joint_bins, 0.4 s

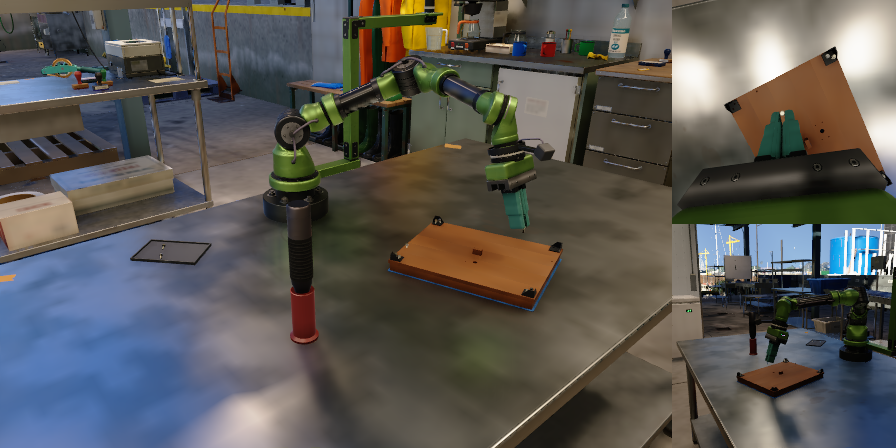R joints -54 65 -76 77 47 78 136, 557 145 111, 32 1 -95, 4 -100 0, 6. Camera 1079 -730 534, -71 57 -40, 63 78 -2

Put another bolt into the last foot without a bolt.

112 115 167 144 159 66 96 0
